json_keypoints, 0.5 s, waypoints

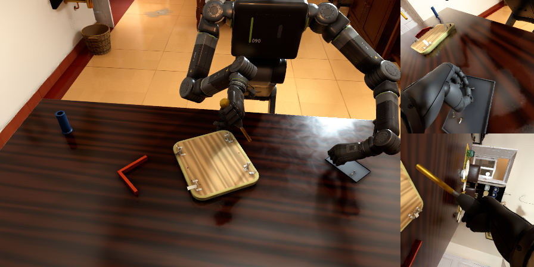R 545 -169 269, 47 -70 -54, 85 53 6, 0, tips 14 58 117, 22 49 123, 5 40 118, -10 39 73, -21 37 70. L 415 320 16, -26 4 -97, 14 99 1, 0, tips 18 -35 106, 18 -58 108, 7 -44 74, -10 -40 66, -21 -39 60. Base. Camera 1302 -142 943, -73 -8 -68, -11 99 -1
{"right": {"points": [488.3, -84.9, 334.5, 536.2, -173.8, 268.9, 553.1, -163.2, 270.0], "thumb": [14.3, 58.3, 116.9], "index": [21.5, 48.8, 123.4], "middle": [5.0, 40.3, 117.9], "ring": [-9.9, 38.9, 73.4], "little": [-21.4, 36.8, 70.3]}, "left": {"points": [445.9, 314.2, 132.2, 416.7, 329.7, 16.3, 413.8, 309.4, 16.2], "thumb": [17.6, -35.4, 106.2], "index": [18.4, -58.2, 108.2], "middle": [6.6, -43.6, 74.3], "ring": [-9.8, -40.3, 65.8], "little": [-21.3, -39.4, 59.5]}, "base": [0.0, 0.0, 0.000]}

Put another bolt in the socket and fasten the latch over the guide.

{"right": {"points": [488.2, -84.8, 335.8, 535.9, -173.4, 269.6, 552.9, -162.9, 270.7], "thumb": [21.8, 65.5, 112.8], "index": [19.8, 38.9, 119.1], "middle": [5.0, 42.3, 119.5], "ring": [-9.9, 40.6, 65.7], "little": [-19.9, 38.9, 59.9]}, "left": {"points": [441.1, 316.7, 114.2, 411.5, 331.6, -1.6, 408.7, 311.0, -1.6], "thumb": [17.7, -36.0, 106.3], "index": [18.4, -58.3, 108.2], "middle": [6.6, -43.6, 73.5], "ring": [-9.8, -40.1, 65.6], "little": [-21.1, -39.5, 59.6]}, "base": [0.1, 0.1, 0.000]}
